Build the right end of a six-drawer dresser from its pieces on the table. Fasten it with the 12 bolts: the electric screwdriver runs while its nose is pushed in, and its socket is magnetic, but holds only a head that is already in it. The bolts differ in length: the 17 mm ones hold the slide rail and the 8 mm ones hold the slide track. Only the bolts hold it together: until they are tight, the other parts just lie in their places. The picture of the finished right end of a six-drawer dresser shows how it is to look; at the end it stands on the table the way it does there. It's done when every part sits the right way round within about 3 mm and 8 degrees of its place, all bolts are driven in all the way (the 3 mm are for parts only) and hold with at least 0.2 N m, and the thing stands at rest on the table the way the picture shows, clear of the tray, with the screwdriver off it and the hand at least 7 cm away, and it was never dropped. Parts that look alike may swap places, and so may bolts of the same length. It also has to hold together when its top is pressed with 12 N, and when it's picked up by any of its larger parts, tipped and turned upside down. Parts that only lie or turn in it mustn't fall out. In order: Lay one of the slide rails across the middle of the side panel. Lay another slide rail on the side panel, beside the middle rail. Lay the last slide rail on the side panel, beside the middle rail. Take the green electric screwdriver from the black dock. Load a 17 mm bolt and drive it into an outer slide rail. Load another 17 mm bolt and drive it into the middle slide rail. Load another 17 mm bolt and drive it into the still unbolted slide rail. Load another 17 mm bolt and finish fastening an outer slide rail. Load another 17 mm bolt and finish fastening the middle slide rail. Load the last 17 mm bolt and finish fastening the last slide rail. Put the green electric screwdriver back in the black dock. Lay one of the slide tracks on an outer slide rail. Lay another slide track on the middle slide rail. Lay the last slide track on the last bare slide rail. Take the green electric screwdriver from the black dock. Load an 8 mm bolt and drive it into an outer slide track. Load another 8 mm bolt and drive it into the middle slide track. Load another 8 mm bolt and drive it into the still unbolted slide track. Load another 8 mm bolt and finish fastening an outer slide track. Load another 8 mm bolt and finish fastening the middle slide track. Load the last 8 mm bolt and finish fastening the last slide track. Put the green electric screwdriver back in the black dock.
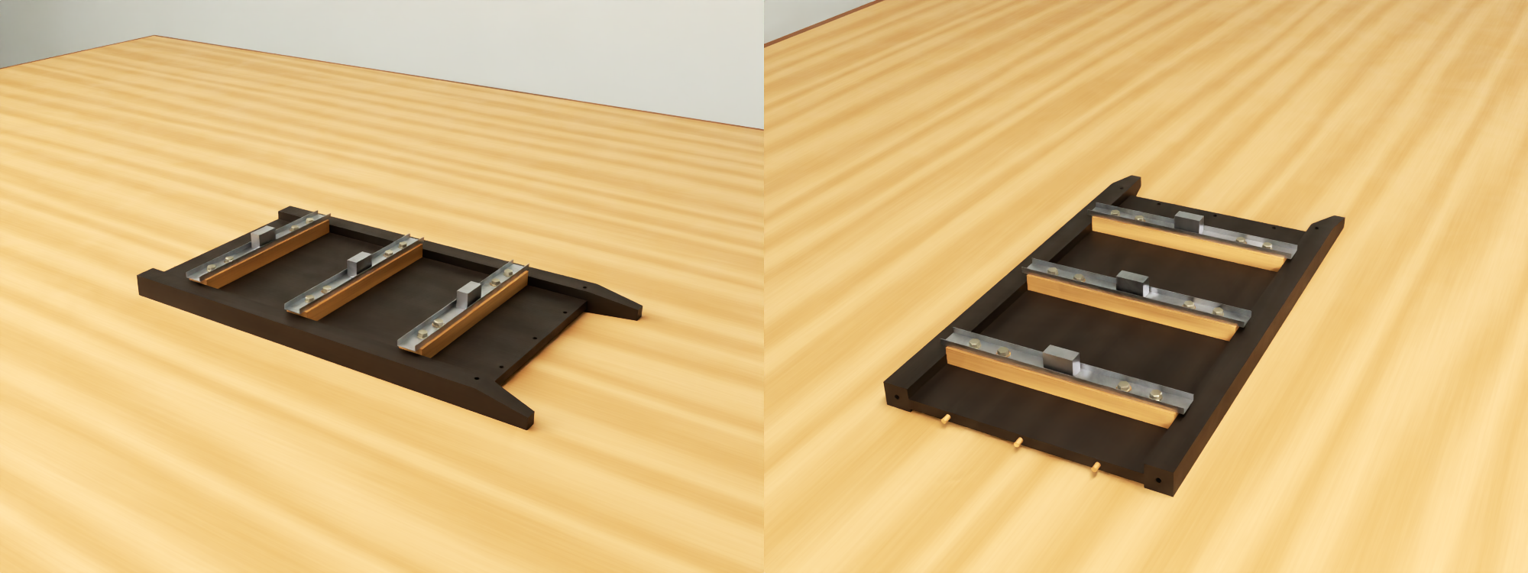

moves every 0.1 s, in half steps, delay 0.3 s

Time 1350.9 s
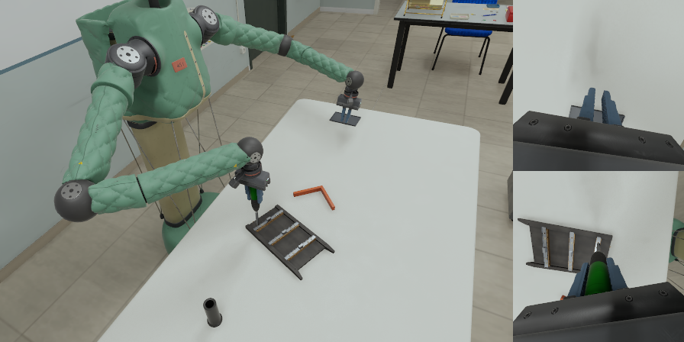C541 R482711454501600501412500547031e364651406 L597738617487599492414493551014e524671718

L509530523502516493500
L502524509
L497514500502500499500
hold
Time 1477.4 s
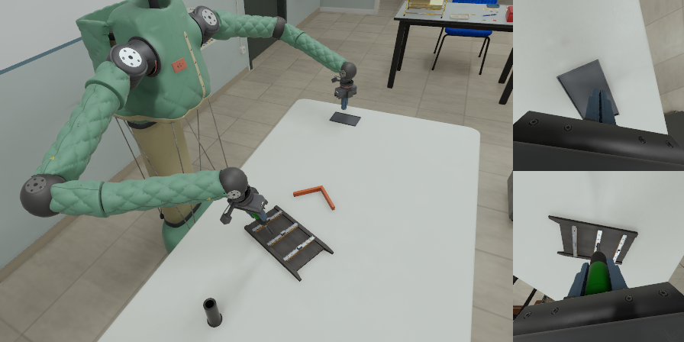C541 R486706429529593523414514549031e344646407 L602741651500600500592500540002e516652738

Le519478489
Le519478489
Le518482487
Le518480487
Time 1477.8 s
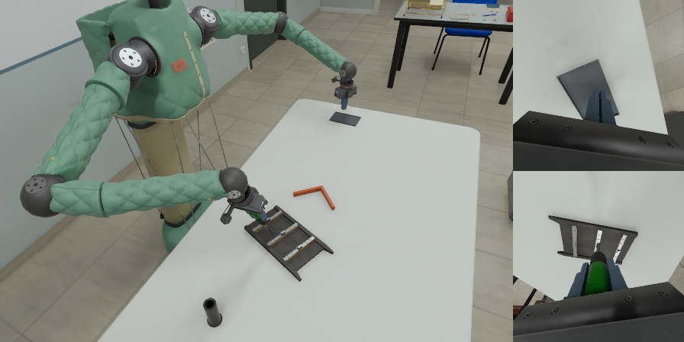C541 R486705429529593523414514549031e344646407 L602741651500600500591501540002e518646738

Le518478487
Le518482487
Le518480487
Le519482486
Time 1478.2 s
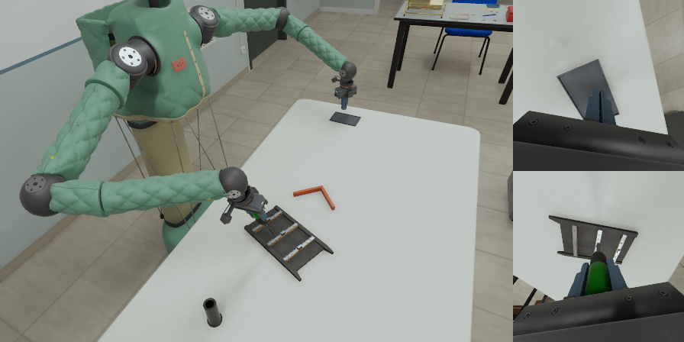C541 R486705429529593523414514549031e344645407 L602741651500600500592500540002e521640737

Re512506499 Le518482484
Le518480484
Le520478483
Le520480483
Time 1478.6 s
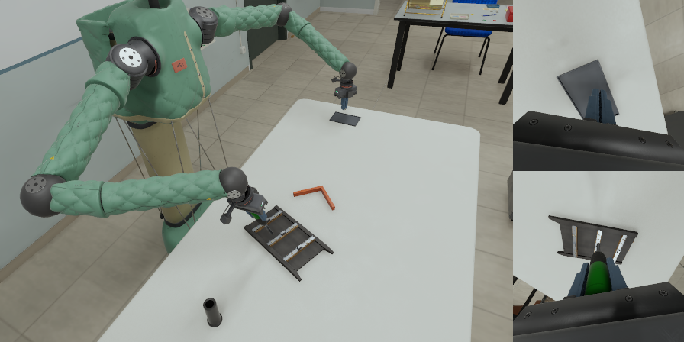C541 R486706429529593523414514549031e344646407 L602741651500600500591500540002e523635736

Le520480483
Le519480481
Le519480481
Le520476480
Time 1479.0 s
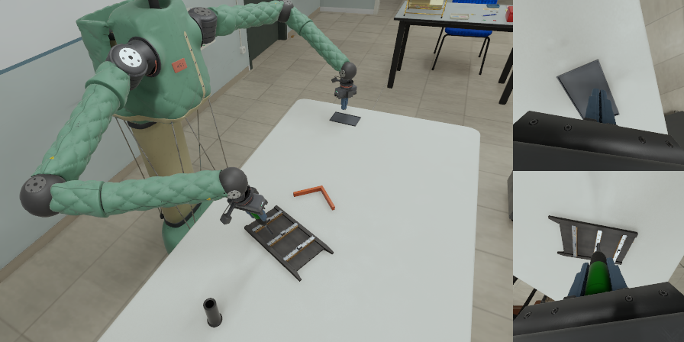C541 R486706429529593523414514549031e344646407 L602741651500600499591501540002e525630735

Le522478479
hold
hold
hold
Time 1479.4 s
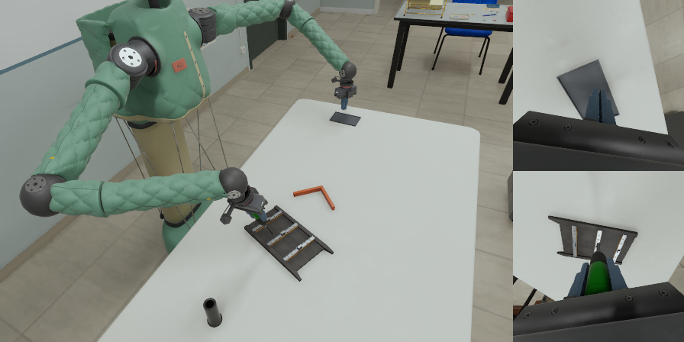C541 R486706429529593523414514549031e344646407 L602741651500600499591500540002e527624733

hold
hold
hold
hold
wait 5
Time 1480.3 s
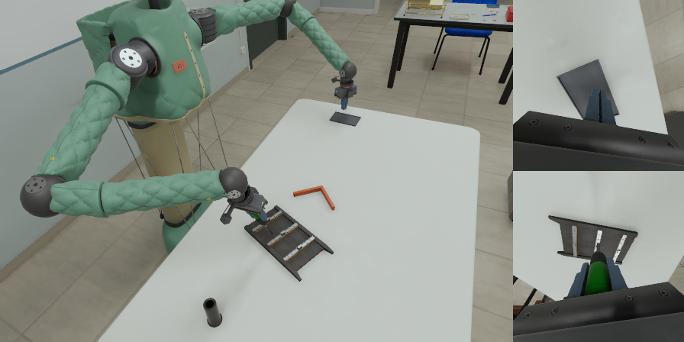C541 R486706429529593523414514549031e344646407 L602741651500600500591501540002e528622732

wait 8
R501494504 L495496496
R509488518498500501500 L485496479497504502500
R520482537496500505500e549518499 L472496456493510508500
R534476559493500508500 L461494430491518514500
R544472577493500510500 L455494412486522518500
R548474589491500512500 L451496400483524520500
R548470589491500512500 L454492400483524520500e540514446
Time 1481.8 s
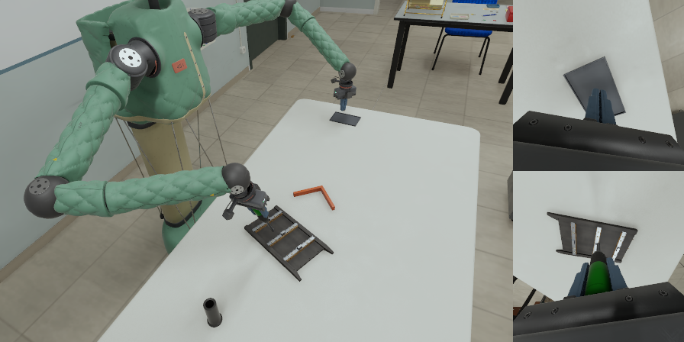C541 R488704433527594522414513549031e347647407 L599741646497600497593504537002e529622731

R546466586490500510500e612530507 L450492402481524519500
R546462583492500509500 L449490404480524517500
R543462585493500510500 L447492405479524515500
R543468588493500510500 L447494405479522515500
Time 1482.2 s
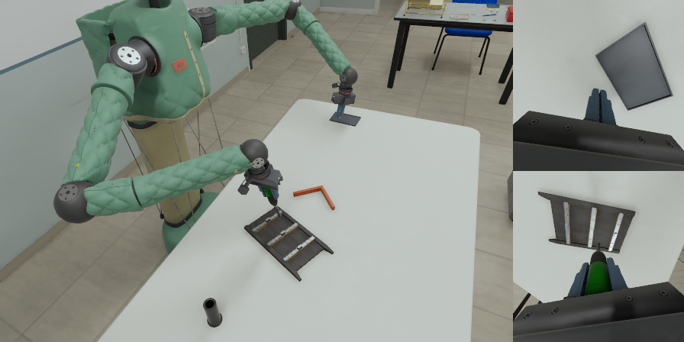C541 R498699449519597516413509548031e365654407 L590740627483598489596519520002e535624723

R545468588491500512500 L449492404479522515500e533526441
R549468586493498510500 L451490404479522515500
R549470583493498510500 L450488405476522515500
R547472577493500510500e619492536 L448488406475522513500
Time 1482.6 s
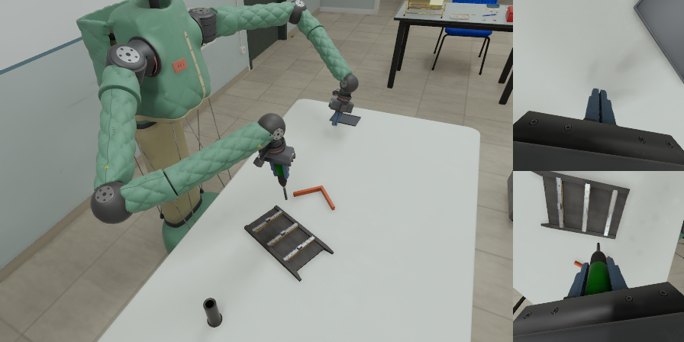C541 R508693467512599510412506548031e388658410 L580739606469593479595532500002e540628715

R537480567492500509500e600466528 L447486408475520513500
R528488554495500506500e578466522 L446486403475520513500
R514502529497500502500 L443490400474518512500
R504512509 L445492396472518513500
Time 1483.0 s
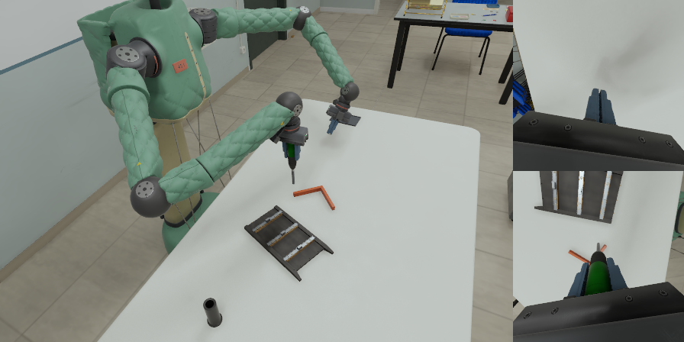C541 R519688484504600504412501547031e412660416 L570738587455585471589540479002e545633705

R497506500 L452490398472518513500e516554428
R496500498 L456490403473516510500
L451486407470514510500
L448486409470514510500e506556431
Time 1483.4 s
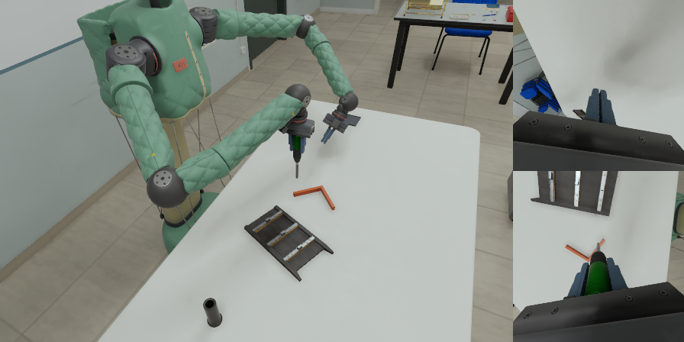C541 R523688492501600501412500547031e421656419 L559736566443574464581542459002e549641693

L449486408470514510500
L450488402470514510500
L452494401470512510500e495566416
L452494401470512510500
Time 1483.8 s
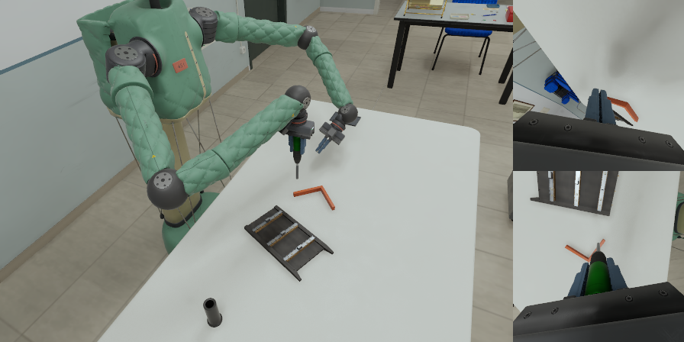C541 R523689492501600501412500547031e421656419 L550734546433561457572538442002e550651682

L453490406469510508500
L452486411469508508500
L449486411466508508500e481566420
L452490411466508508500
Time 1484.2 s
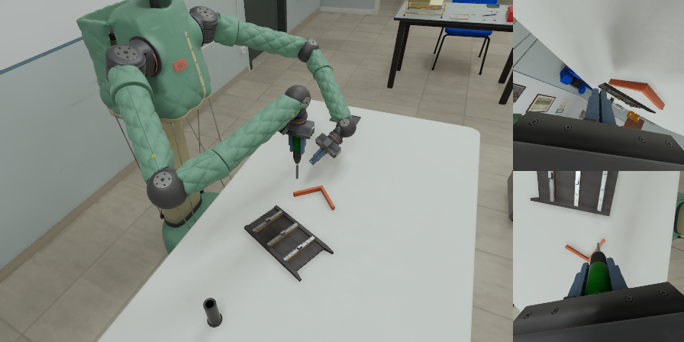C541 R523689492501600501412500547031e421656419 L540733526425546452563529428002e550663667

L451490410466506508500e460584415
L453492413469504508500e449590418
L460494430475502506500
L470494450481502504500
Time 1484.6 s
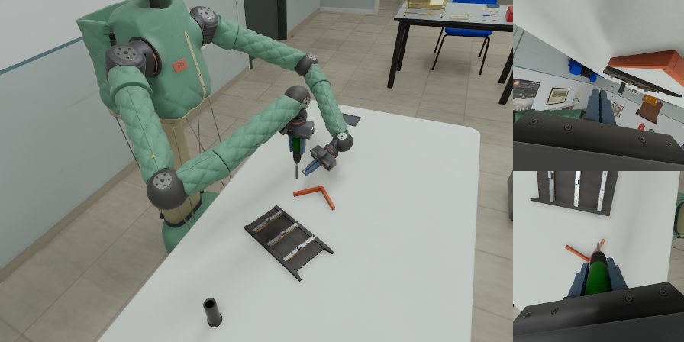C541 R523689492501600501412500547031e421656419 L530731507419529449557514419002e546676653

L484494475
L494496495496500501500
hold
hold
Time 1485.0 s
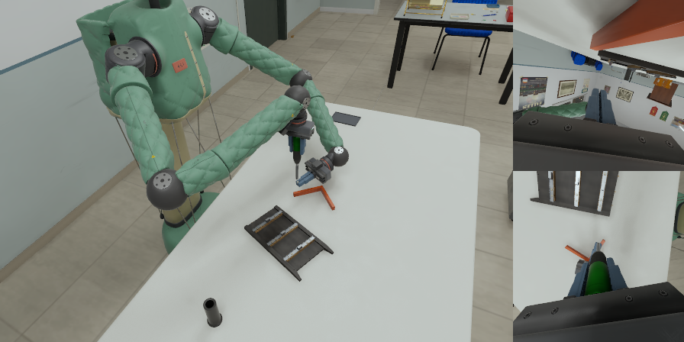C541 R523689491501600501412500547031e421656419 L523730491417516447554501416002e538689640

hold
hold
hold
hold
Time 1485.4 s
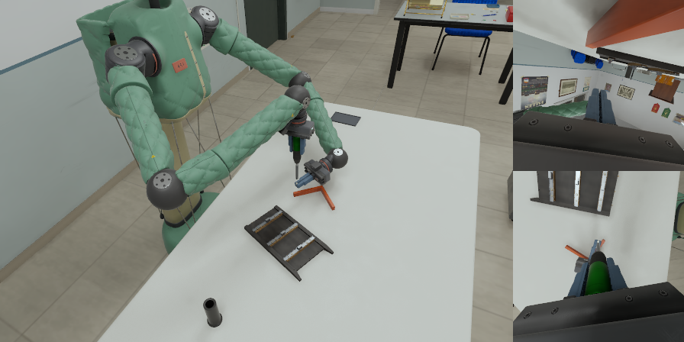C541 R523689491501600501412500547031e421656419 L522730490417515446554500416002e538690640

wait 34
R500500503
R496508501
R494512499
R496512501
R498510501
R500508503
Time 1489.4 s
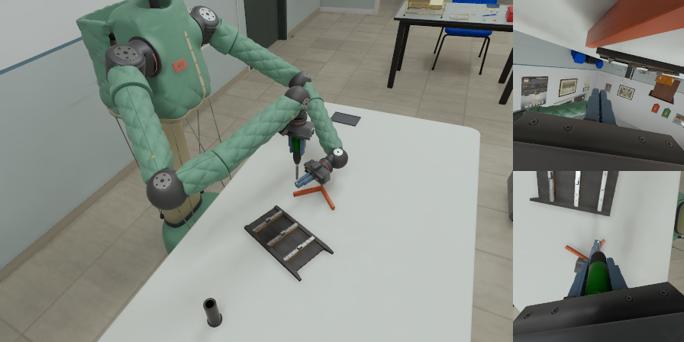C541 R523690491501600501412500547031e421656419 L522730490417515446554500416002e538690640

R498504501
R498504504
R500504503
R500504503
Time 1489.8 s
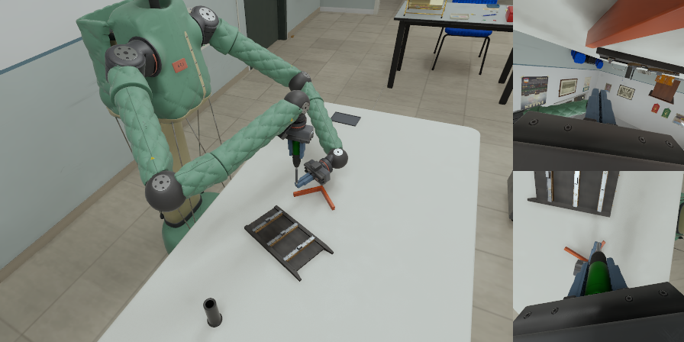C541 R522693491501600501412500547031e420658419 L522730490417515446554500416002e538690640

R500506503
R500508503
hold
R500504503
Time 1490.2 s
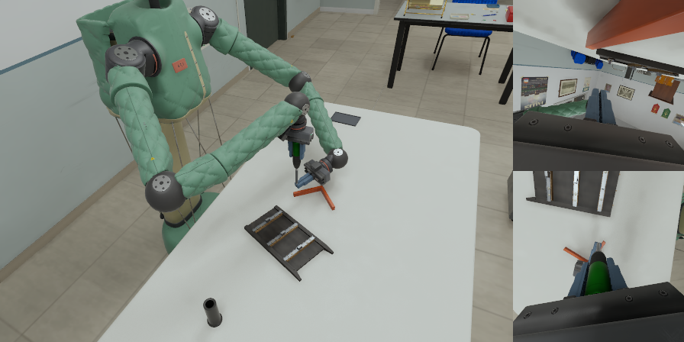C541 R522694491501600501412500547031e420658419 L522730491417515446554500416002e538690640

R498500504
R498496504
R500494503
R500496503
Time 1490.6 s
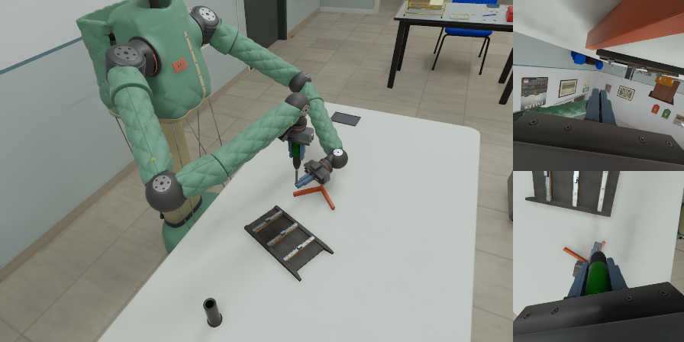C541 R523695491501600501412500547031e420659419 L522730490417515446554500416002e538690639

hold
hold
hold
Re506540518
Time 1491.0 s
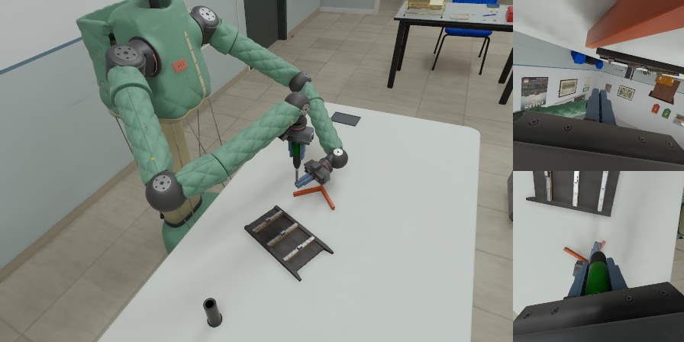C541 R523694491501600501412500547031e420658419 L522730490417515446554500416002e538690639

hold
L500496503
hold
hold
hold
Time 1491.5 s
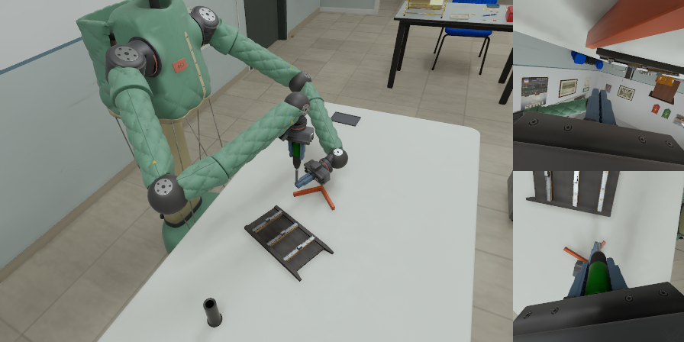C541 R523695491501600501412500547031e420663421 L522730490417515447554500416002e538690639

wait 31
L500496503500500500515
L500496503500500500512
hold
hold
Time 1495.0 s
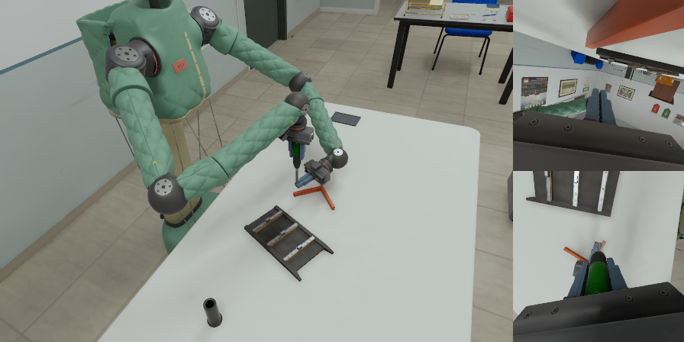C541 R523694491501600501412500547031e420663421 L522730490417515446554500416002e538690639

L502496506
L511496512
R497496492 L524494519502500499500
R491498474 L535490527504500495500
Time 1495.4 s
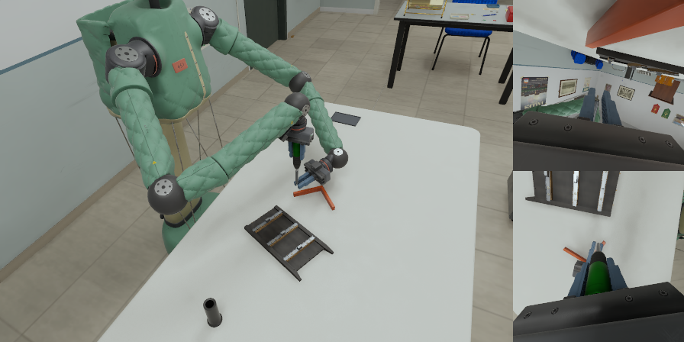C541 R523695491501600501412500547031e420663421 L522730490417515447554500416014e538690640

R486502448 L539488536511500482500
R482508419 L536490548523500463500e546422528
R480510403 L536490558532500449500
R478506399 L536490563537500443500
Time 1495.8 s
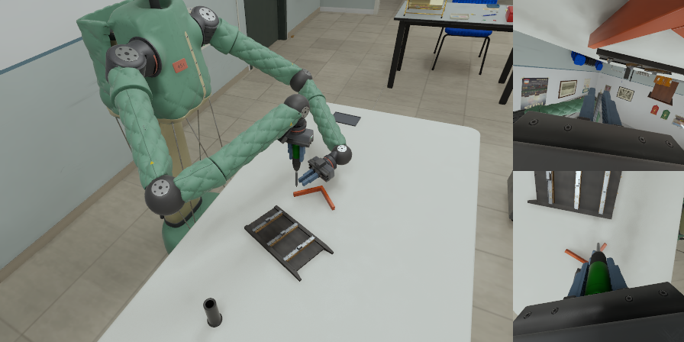C541 R522695487501600501412500547031e418663420 L528729494417518447554500416014e539688642

R479504404 L538490564537500443500e553374518
R481504400 L542486566538500440500
R480506403 L543486568539500439500
R479504404 L544486567539502439500
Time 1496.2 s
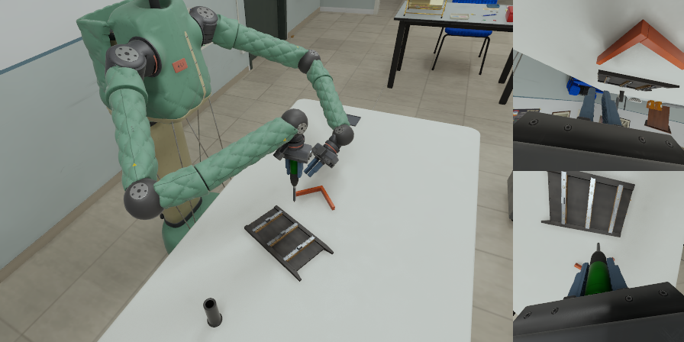C541 R518698467501600502412500547031e405660414 L535728506431557455554500416014e550668651

R478506407 L543484568539502441500
R483508406 L544482570540500440500e517398470
R485510406 L539482563535500447500
R484508405 L531484549528500457500
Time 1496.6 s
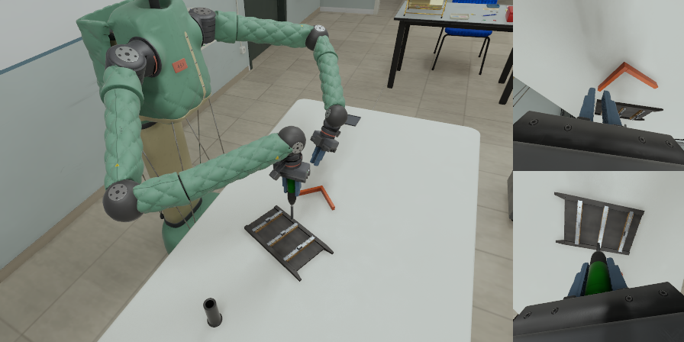C541 R514700447501600502412500547031e393657410 L544726519463590476554500416014e558641654

R484512415 L521490535519500471500
R488518437
R492526466498500501500
R497528490
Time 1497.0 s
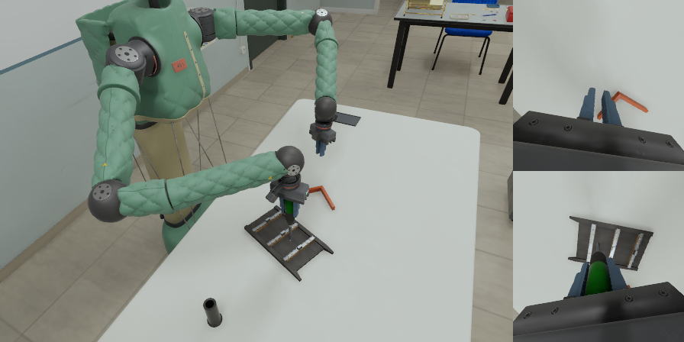C541 R511703426501600502412500547031e385654408 L551723531497600497555499416014e561623651

R498522501
R500512503e515506504
R500502503
hold
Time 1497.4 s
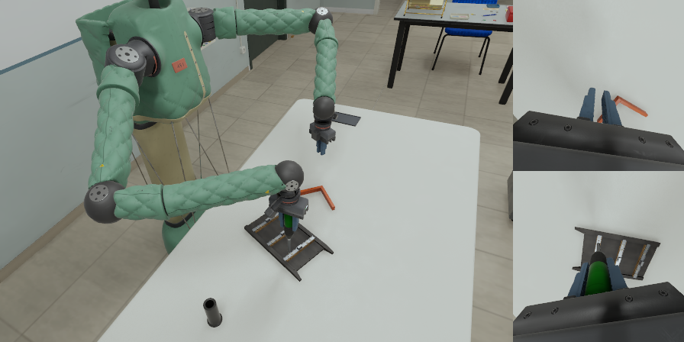C541 R510709419500600501412500547031e382654408 L552723532499600499554500416014e561621650

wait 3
L500496503
hold
R498494504
hold
hold
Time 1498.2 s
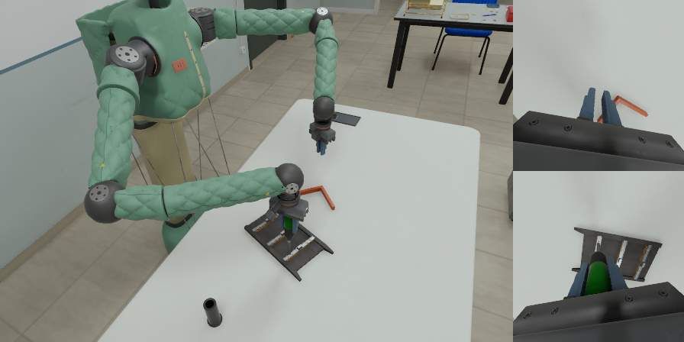C541 R510711419500600501412500547031e382654408 L552722531499600499554500416014e561621650

hold
hold
hold
hold
hold
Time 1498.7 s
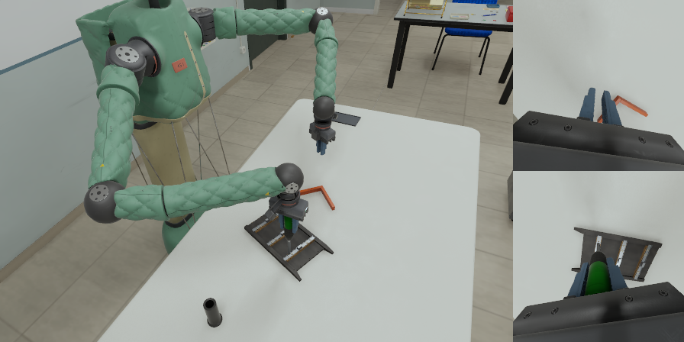C541 R509711420500600501412500547031e382654408 L552722531499600499554500416014e561621650

hold
hold
hold
hold
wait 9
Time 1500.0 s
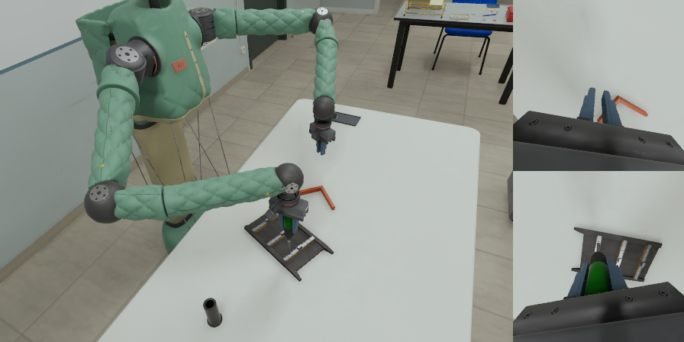C541 R509711420500600501412500547031e382654408 L552722531499600499554500416014e561621650

hold
hold
hold
hold
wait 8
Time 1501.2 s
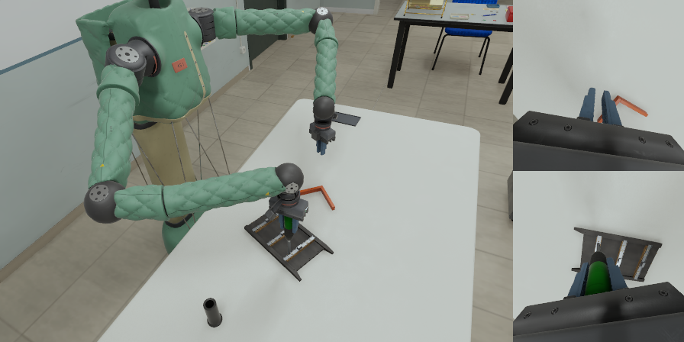C541 R509711420500600501412500547031e382654408 L552722531499600499554500416014e561621650

hold
hold
hold
hold
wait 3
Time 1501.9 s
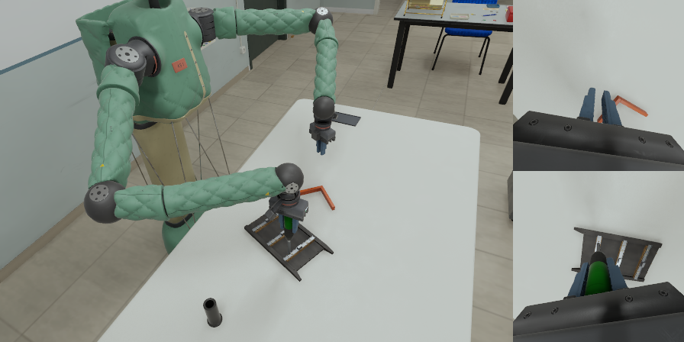C541 R509711420500600501412500547031e382654408 L552722531499600499554500416014e561621650

hold
hold
hold
hold
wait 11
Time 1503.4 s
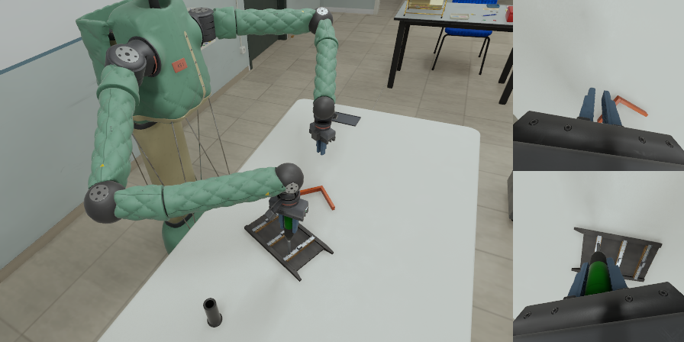C541 R509711420500600501412500547031e382654408 L552722531499600499554500416014e561621650

hold
hold
hold
hold
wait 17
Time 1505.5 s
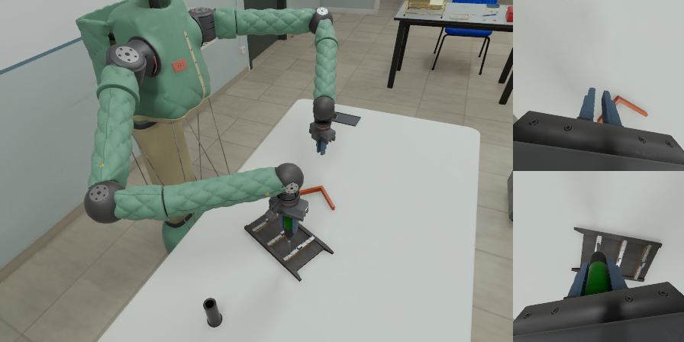C541 R509711420500600501412500547031e382654408 L552722531499600499554500416014e561621650

hold
hold
hold
hold
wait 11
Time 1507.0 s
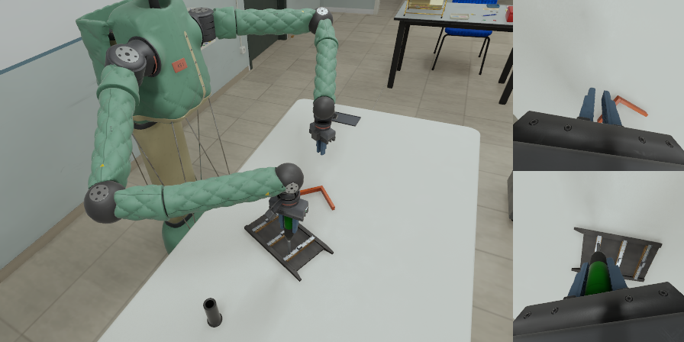C541 R509711420500600501412500547031e382654408 L552722531499600499554500416014e561621650

hold
hold
hold
hold
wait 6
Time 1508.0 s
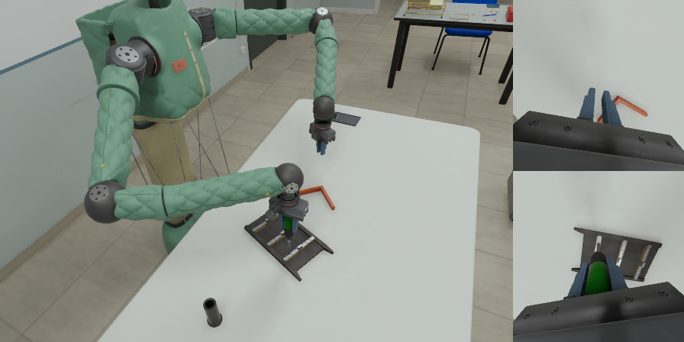C541 R509711420500600501412500547031e382654408 L552722531499600499554500416014e561621650

hold
hold
hold
hold
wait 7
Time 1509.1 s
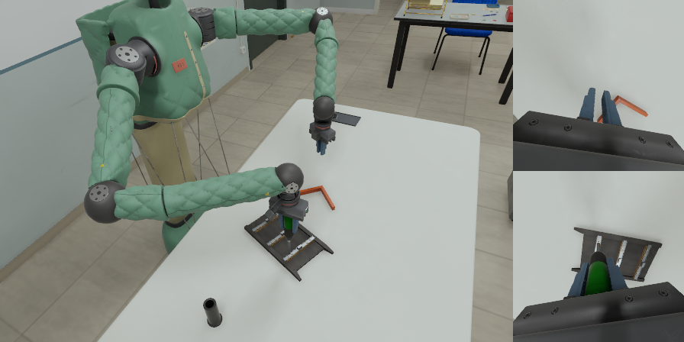C541 R509711420500600501412500547031e382654408 L552722531499600499554500416014e561621650

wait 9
R498498501
R496502501
R494504499
R494504499
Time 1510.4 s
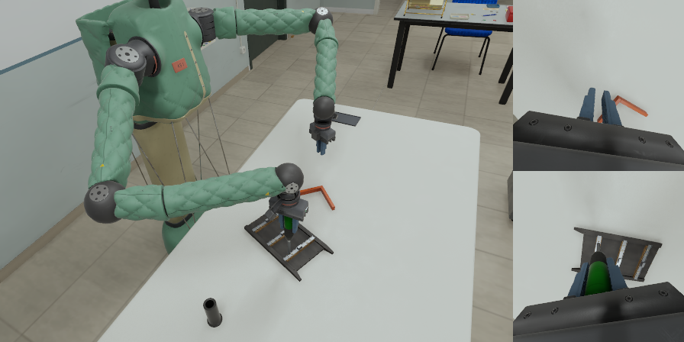C541 R509711419500600501412500547031e382654408 L552722531499600499554500416014e561621650

R496502501
R497502502
R500502503
R500502503
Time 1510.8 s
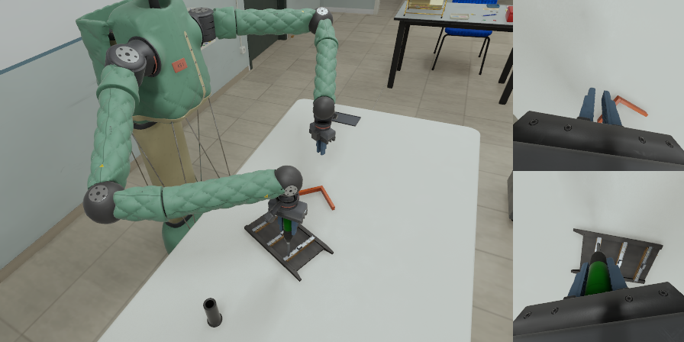C541 R509713419500600501412500547031e382655408 L552722531499600499554500416014e561621650

R500502503
R500502503
R500494503
hold
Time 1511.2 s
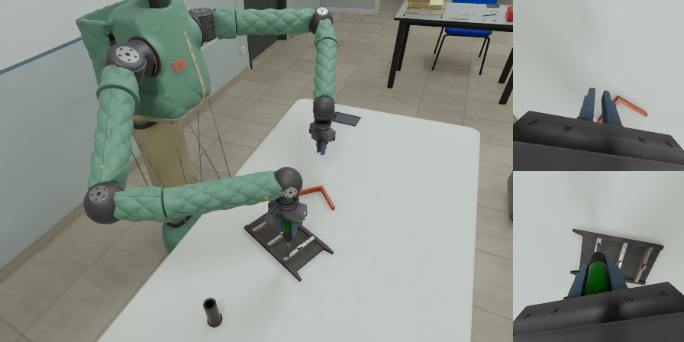C541 R509714419500600501412500547031e381655408 L552722531499600499554500416014e561621650

hold
hold
hold
hold
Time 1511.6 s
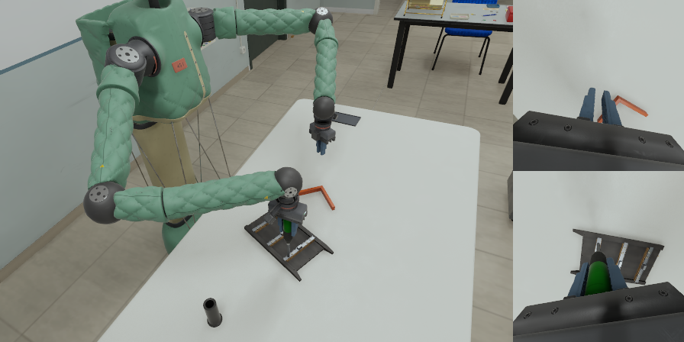C541 R509714419500600501412499547031e381655408 L552722531499600499554500416014e561621650

hold
hold
hold
hold
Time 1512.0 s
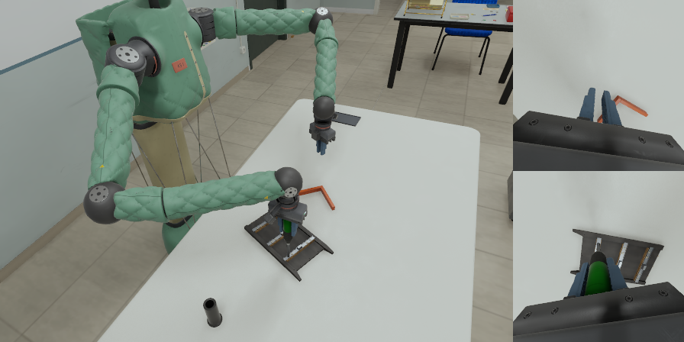C541 R509714419500600501412500547031e381655408 L552722531499600499554500416014e561621650

hold
hold
hold
hold
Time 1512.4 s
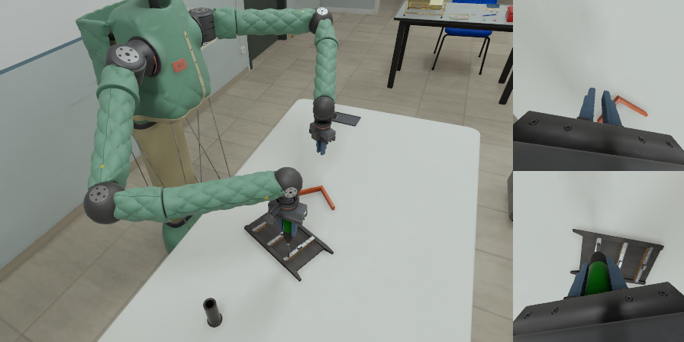C541 R509714419500600501412500547031e381655408 L552722531499600499554500416014e561621650

hold
hold
hold
hold
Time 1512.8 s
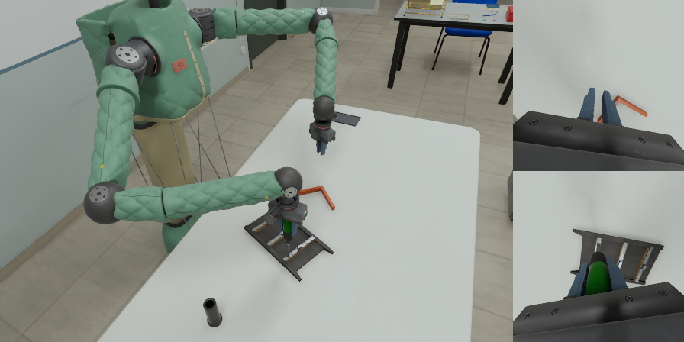C541 R509714419500600501412500547031e381655408 L552722531499600499554500416014e561621650

hold
hold
hold
hold
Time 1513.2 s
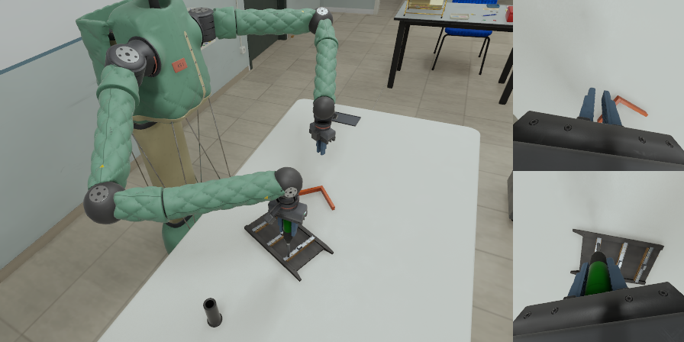C541 R509714419500600501412500547031e381655408 L552722531499600499554500416014e561621650

hold
hold
hold
hold
